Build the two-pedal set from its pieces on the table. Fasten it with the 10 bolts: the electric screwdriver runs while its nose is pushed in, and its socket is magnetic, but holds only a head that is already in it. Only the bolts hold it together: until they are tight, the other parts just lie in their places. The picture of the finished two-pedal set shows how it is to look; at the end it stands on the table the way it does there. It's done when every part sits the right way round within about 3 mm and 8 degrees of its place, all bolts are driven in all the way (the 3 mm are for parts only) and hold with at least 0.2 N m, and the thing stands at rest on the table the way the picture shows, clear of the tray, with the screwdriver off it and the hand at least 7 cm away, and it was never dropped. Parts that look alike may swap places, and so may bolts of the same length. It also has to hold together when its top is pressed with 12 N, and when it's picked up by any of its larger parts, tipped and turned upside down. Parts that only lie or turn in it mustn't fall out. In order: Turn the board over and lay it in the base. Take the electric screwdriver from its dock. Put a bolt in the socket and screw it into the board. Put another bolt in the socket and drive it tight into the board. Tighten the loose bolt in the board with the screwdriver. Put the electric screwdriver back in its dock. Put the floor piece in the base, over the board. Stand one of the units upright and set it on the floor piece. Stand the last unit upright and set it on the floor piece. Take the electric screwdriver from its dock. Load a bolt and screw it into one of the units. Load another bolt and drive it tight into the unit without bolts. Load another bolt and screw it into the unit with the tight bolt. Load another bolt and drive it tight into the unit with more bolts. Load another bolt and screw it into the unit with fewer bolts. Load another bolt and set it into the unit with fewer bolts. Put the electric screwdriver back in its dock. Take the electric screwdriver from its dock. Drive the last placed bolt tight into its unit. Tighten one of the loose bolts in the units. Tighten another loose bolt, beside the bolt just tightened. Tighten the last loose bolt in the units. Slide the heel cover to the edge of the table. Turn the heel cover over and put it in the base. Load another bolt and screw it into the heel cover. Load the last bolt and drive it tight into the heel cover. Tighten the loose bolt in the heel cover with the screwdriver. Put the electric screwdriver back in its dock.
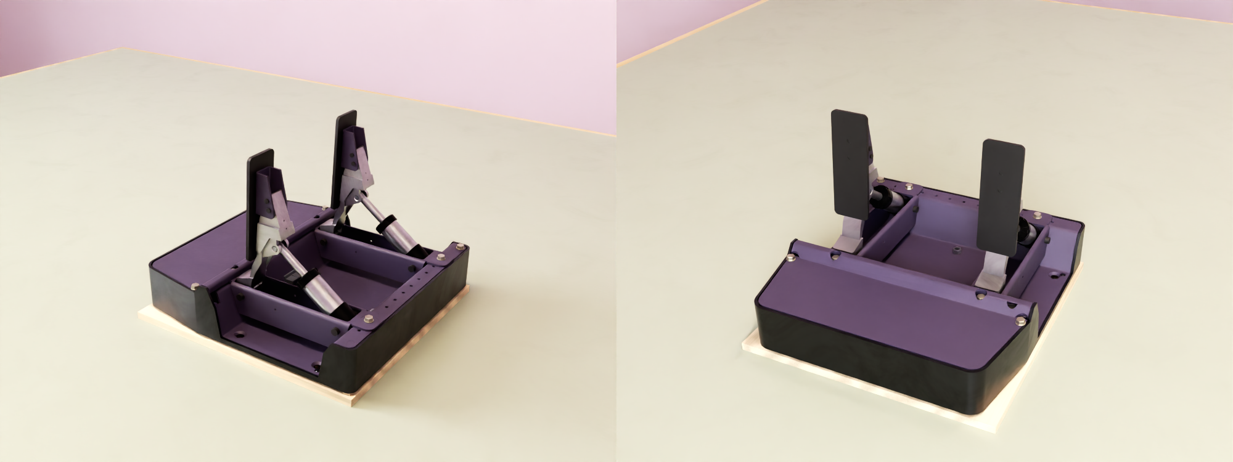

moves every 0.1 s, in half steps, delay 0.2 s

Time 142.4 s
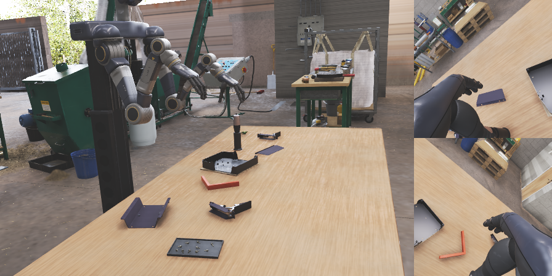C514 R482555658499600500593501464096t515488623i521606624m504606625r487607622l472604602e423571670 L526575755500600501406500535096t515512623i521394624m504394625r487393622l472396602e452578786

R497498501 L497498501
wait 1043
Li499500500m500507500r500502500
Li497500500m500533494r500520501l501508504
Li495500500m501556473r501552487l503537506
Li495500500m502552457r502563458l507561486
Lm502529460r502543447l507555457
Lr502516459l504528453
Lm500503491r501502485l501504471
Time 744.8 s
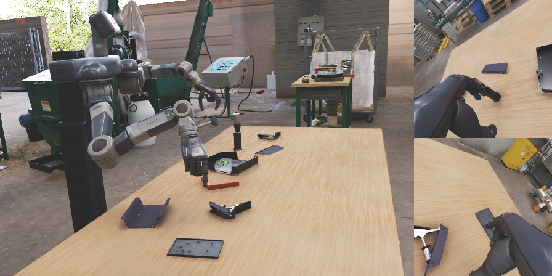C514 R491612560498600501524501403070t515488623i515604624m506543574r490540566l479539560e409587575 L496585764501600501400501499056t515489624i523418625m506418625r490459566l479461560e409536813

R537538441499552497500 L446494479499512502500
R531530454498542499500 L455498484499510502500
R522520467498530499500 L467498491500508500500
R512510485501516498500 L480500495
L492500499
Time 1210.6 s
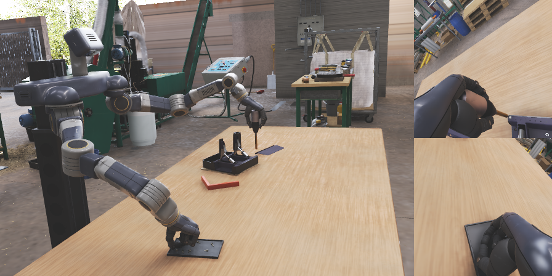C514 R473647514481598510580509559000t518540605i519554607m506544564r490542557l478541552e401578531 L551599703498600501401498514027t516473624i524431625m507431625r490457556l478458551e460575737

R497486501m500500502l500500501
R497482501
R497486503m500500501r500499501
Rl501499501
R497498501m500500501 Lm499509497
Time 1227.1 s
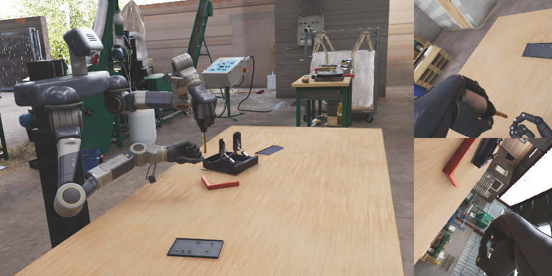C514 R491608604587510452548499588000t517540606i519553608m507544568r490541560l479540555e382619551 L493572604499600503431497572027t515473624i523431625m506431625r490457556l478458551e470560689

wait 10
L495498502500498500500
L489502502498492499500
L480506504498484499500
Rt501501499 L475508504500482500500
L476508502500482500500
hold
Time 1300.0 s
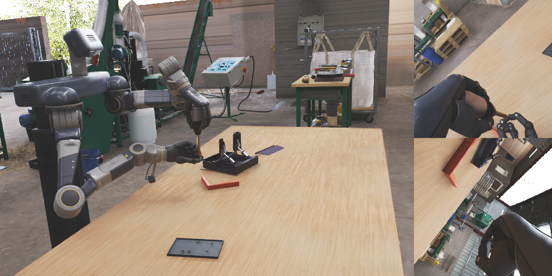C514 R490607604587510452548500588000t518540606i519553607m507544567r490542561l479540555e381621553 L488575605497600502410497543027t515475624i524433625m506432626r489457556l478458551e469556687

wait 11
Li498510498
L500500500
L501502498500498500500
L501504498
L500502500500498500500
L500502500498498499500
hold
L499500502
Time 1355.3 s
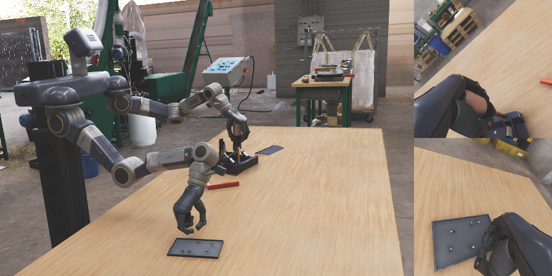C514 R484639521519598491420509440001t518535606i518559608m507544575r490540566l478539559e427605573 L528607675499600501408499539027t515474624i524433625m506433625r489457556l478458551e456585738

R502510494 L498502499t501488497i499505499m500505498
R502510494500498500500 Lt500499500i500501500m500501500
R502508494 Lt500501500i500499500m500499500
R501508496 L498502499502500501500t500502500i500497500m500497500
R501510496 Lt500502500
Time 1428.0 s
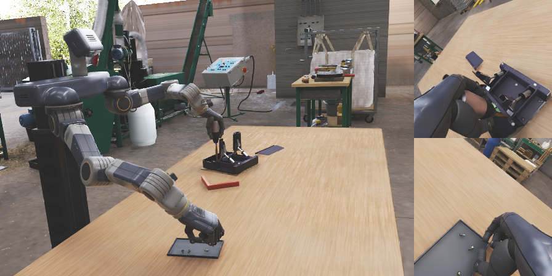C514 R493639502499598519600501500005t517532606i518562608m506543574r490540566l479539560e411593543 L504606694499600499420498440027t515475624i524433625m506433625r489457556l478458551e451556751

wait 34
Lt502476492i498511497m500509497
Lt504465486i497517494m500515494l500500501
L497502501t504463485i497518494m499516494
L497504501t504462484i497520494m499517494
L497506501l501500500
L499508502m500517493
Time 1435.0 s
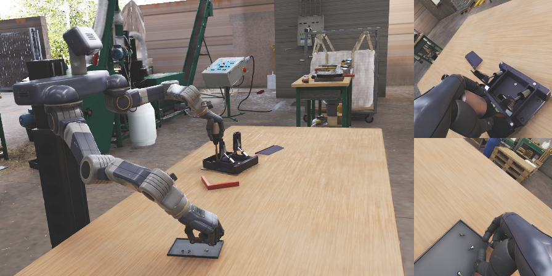C514 R493639502499598519600501500005t517532606i518562608m506543574r490540566l479539560e412592543 L504608693499600499420499440025t515475624i524434625m506434625r489457556l478458551e451557750

Lt495462483i499521493m500512495
Lt496462483
Li497520493m500515494
Lt501462484
hold
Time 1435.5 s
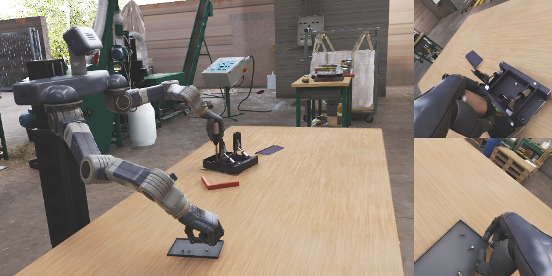C514 R493639502499598519600501500005t517532606i518562608m506543574r490540566l479539560e412592543 L504608693499600499420498440025t515474624i525434625m505434625r489457556l478458551e451557750

hold
hold
hold
hold
L497508501t503466487i498517495m500514495
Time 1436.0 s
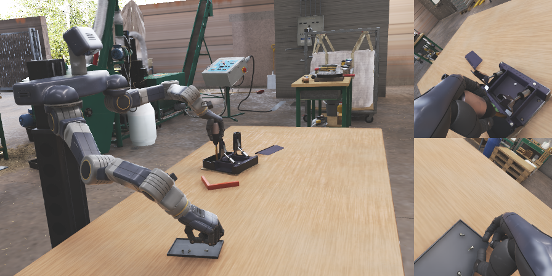C514 R493639502499598519600501500005t517532606i518562608m506543574r490540566l479539560e412592543 L504608693499600499420498440026t514474624i524434625m505434625r489457556l478458551e451557750

R499502504 L497506501t502470489i498515496m500512496
R498504506500502500500 L497502501t501472490i498513496m500511496
R497506508 L497496501t501474491
R497508508500502500500 Lt500484496i499508498m500507498
R497508508500502500500 L497500501t500497500i500501500m500501500
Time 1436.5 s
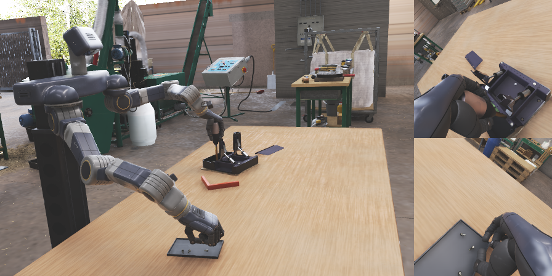C514 R493639503499598519600501499005t517532606i518562608m506543574r490540566l479539560e411593543 L504608693499600499420498440026t514475624i524434626m505433626r489457556l478458551e451557750

R497508509500502500500 L497500501t500501500i500499500m500499500
R497508509500504500500 Lt500502500i500497500m500497500
R497510508 L498500499502500501500t500503500i500496500m500496500
R497510508500502500500 Li500496500m500496500
R497510508500502500500 Lt501499500i499506499m501506499r501502510l501503509
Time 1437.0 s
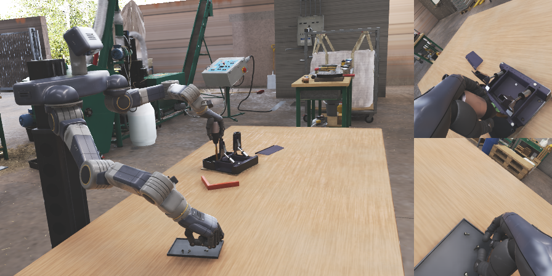C514 R493642505500598519600501496005t517532606i518562608m506543574r490540566l479539560e410597545 L504607693499600499420498440031t514478624i524431626m505431626r489457556l478458551e451556750

R498506506 Lm501506499
R496506505500502500500 Lt501499500i500506500
R499506504 Lt501496500i500501500m500500499l500500502
R497506503 Lt501488498i499504499m500504499r500500499l500500499
R499504504 Lt502481495i498507497m500507497r500500497l500500497
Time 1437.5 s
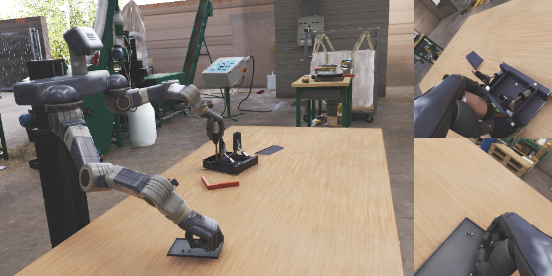C514 R492644506500598519600501495005t517532606i518562608m506543574r490540566l479539560e409599546 L504607693499600500420499440030t515479624i524433626m506433625r490459565l479461559e452556750

R497506503 L497496501t502479495i498509497m499509497
R497506501 L497490501t502479495i499511497m499510497r500500497l501500497
R497504501 L497480501t501480495r500500497
R497502501 L497464501l501499498
R497504501 L497460501r500500497l500500498
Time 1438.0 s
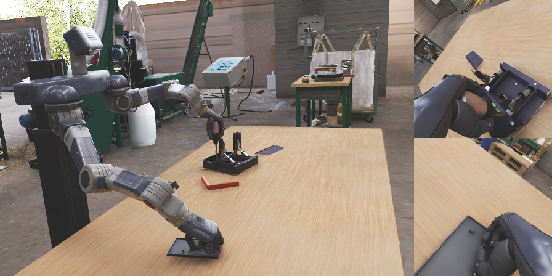C514 R492647506500598519600501495005t517532606i518562608m506543574r490540566l479539560e409600546 L504607693498600500420498440027t515476624i524433625m506434625r490459563l479461557e451556750

R497504501 L497466501l500500498
L497476501r500500497l500500498
L499486502l500499498
R497502501 Lr500499498e500492500
Ll500499499
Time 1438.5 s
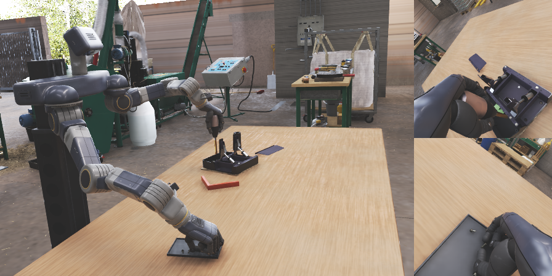C514 R492648506500598519600501495005t517532606i518561607m506543574r490540566l479539560e409600546 L504599693498600500420499440027t515476624i524434625m506434625r490459559l479460553e451553750

Rt500500501 Lr499499498l500499499
hold
Ri500501501 Lr499499499
Ll500499499
Lr500498499
Lt501480494
hold
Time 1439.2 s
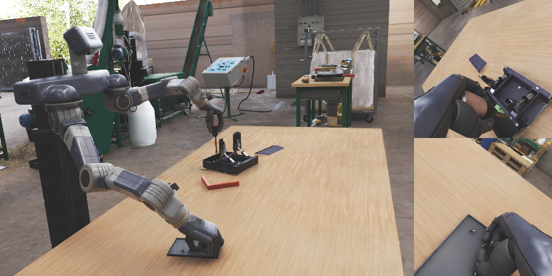C514 R492647506500598519600501495005t518532606i518562608m506544574r490540566l479539560e409600546 L504599694498600500420499440027t515476624i524434625m506434625r490458556l478458551e451552750

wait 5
Ri499500501
hold
hold
hold
hold
Ri499501500
hold
hold
hold
Lt500480494
Lm500509496
Rt500499501
Rt500502500i500498500
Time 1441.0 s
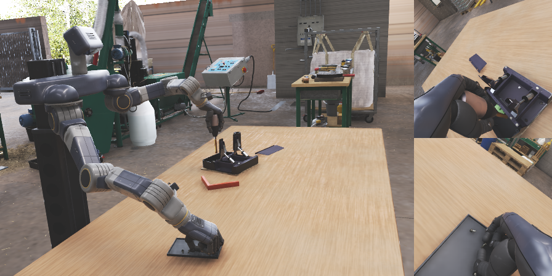C514 R492647506500598519600501495005t518533606i518562608m506544574r490540566l479539560e409600547 L504599694498600500420499440027t514476624i524434625m506434625r490457556l478458551e451552750

Rt500502499i500498499r500500499l500500499
Rt501505498i501496498m500500497r500500497l500500498 Lt502480495
Ri501496498l501500497
Rt500503499m500500497r500500497
Rm500500497r500500497l501501497 Li498510497
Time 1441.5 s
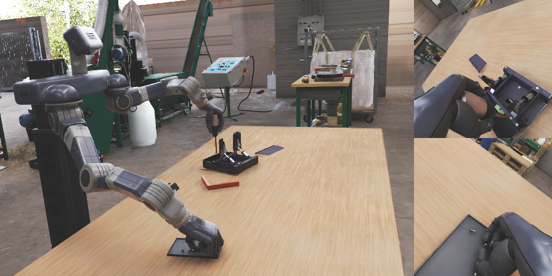C514 R492648506500598519600501495001t518536605i518559606m506544573r490540565l479539558e409600547 L504599694498600500420499440027t514476624i524434625m506434625r490457556l478458551e451552750

Rt500501500i500499500m500500497r500500497
Rt500501500i500498500m500500497r500500497l500500498
Rt500502500m500500497r500500497l500500498
Ri500498500m500500497l500500498
Rt500502500m500500497r500501497l500501498
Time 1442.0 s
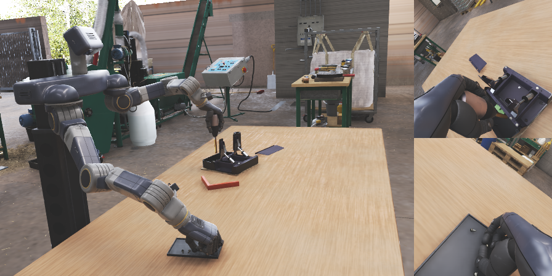C514 R492648506500598519600501495000t518538604i519556606m506544568r490540561l479539555e409600547 L504599694498600500420499440027t514476624i524434625m506434625r490457556l478458551e451552750

Rt500502500i500498500m500500497l500501498
Rm500501498
Rt500502500i500498500m500501498r499501499l500501499
Rm500501499
Rr499501499l500501499
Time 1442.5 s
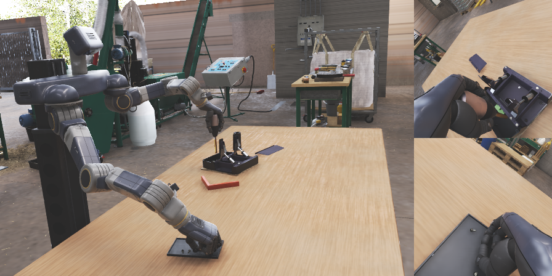C514 R492648506500598519600501495000t518540605i519554606m507544564r491541557l479540552e409600547 L504599694498600500420499440027t514476624i524434625m506434625r490457556l478458551e451552750

Rt500503499i500497499r500501499 Lt503480495
Rr500502499
hold
R497498501t500502499r500501500 Lm500509497
R497496501i500498499m500500501r500500501l500500501
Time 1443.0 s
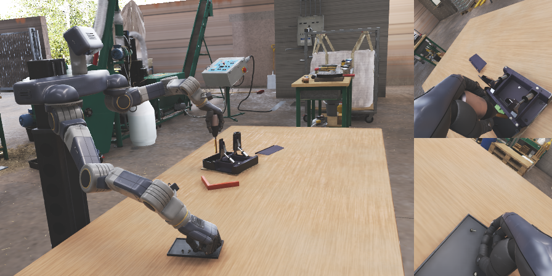C514 R492648506500598519600501495000t518540605i519554606m507545563r490542556l478542551e409600547 L504599694498600500420499440027t514476624i524434625m506434625r490457556l478458551e451552750

R499494502t500501500i500499500m500500502r500499502l500500502 Lt502480494
R499492502m500499503r500499503l501499503
R497488501m500499503
R497486501m500499503r500499502l501499502
R497484501m500500502 Lt501480495
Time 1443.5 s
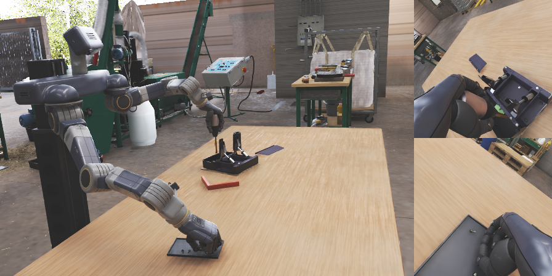C514 R492647506500598519600501495000t518540605i519554607m507544565r490542558l478541552e409600547 L504599693498600500420499440027t515476624i524434625m506434625r490457556l478458551e451552750

R497482501
R498486499
hold
R497496501
hold
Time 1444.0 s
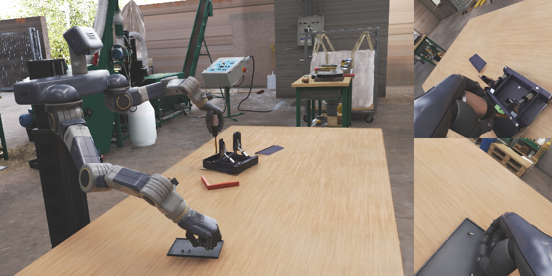C514 R492644506500598519600501495000t518541605i519554607m507544567r490541560l479540554e409599546 L504599694498600500420499440027t514476624i524434625m506434625r490457556l478458551e451552750

Rm500500501
Rr500500501
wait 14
Lt502480494
hold
hold
hold
hold
hold
Ri501498499
Lt502480495
Ri500498499
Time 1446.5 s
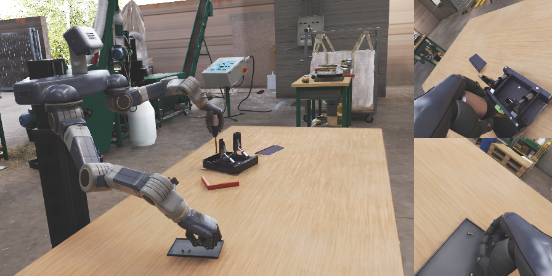C514 R492643506500598519600501495000t518541605i519554607m507544568r490541561l479540554e409599546 L504599694498600500420499440027t514476624i524434625m506434625r490457556l478458551e451552750

hold
hold
hold
hold
hold
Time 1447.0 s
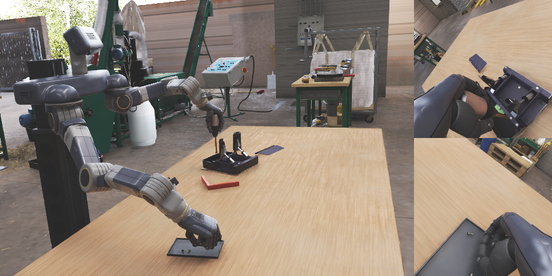C514 R492643506500598519600501495000t518540606i519554607m507544568r490541561l479540554e409599546 L504599694498600500420499440027t514476624i524434625m506434625r490457556l478458551e451552750

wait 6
Rt500501500
hold
hold
hold
hold
hold
R497494501 L498496495498502499500
R497484501 L496492482498506499500
R497474509494500500500 L494488468500512500500
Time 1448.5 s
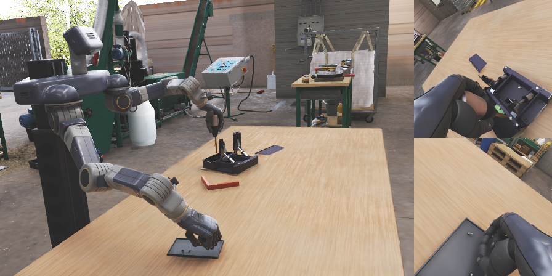C514 R492643506500598519600501495000t518540606i519554607m507544568r490541561l479540554e409599546 L504599693498600500420499440027t514476624i524434625m506434625r490457556l478458551e451552750

R498468529479498505500 L491484452500516500500
R497470552466494512500 L491480442501520498500e522488467
R497472575452492515500 L490478437501522498500
R497476590445490517500 L490476437500522500500
R498474597442486514500 L490476437500522500500e524486462
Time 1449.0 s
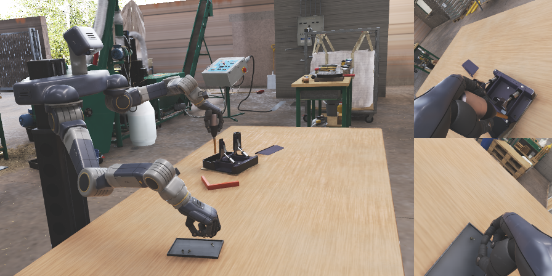C514 R492637513494600500600506497000t518540606i519554607m507544568r490541561l479540554e405609551 L503596681499600500412499452027t514476624i524434625m506434625r490457556l478458551e456550743

R496476598444482510500 L489478435500522500500
R495478600445476506500 L485476427498524499500
R493480599446472504500e491528520 L484476425498526499500e520488454
R491478599448468503500 L486474430500524500500
R488476597449466501500 L489474433500522500500
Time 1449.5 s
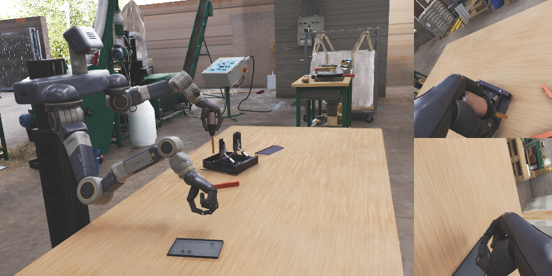C514 R491630537491585448599515508000t518540606i519554607m507544568r490541561l479540554e401617559 L500590663499600500404499472027t514476624i524434625m506434625r490457556l478458551e462547732

R487476599453464496500 L489476433498522499500
R485478599459460490500 L489478433498524499500e514490454
R486478597465456486500e457526519 L489476433500524500500
R486478595470452483500 L490476431500524500500
R486478595473448480500 L489478428498524499500
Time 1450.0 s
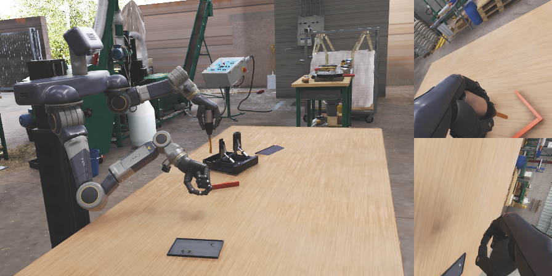C514 R488623563519553418592519534000t518540606i519553607m507544568r490541561l479540554e393624565 L498584644499600500400499494027t514476624i524434625m506434625r490457556l478458551e466544719

R487474593477448475500 L489476427499524497500e506490447
R486474590484448473500e425522527 L487478428501524498500
R487474587489450471500e425512516 L486478432500524500500
R488476583495452466500e433498492 L489480435498522499500
R491480575498456468500 L494480439498520499500
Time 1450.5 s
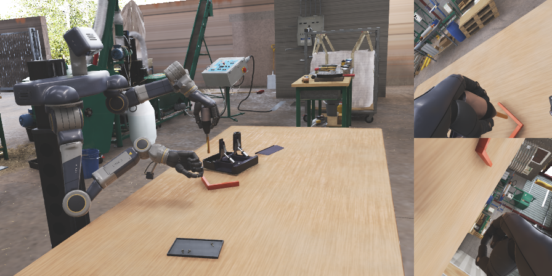C514 R487616586562529427573512567000t518540606i519553607m507544568r490541561l479540554e378631571 L496579626499600501401499515027t514476624i524434625m506434625r490457556l478458551e468542707

R502480549501468479500 L493478440500520500500
R515480524501482490500 L491478442500520500500
R520482509 L491482452498518499500
R516488501 L493486466498512499500
R508494501 L494490485
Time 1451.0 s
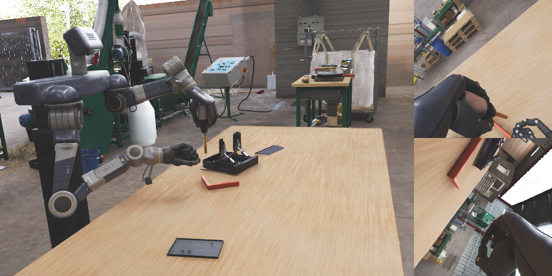C514 R489608604587510452548499588000t518540606i519553607m507544568r490541561l479540554e372629566 L494574607499600502407498536027t514476624i524434625m506434625r490457556l478458551e468541692

L497494497499502497500
R497498501
hold
hold
hold
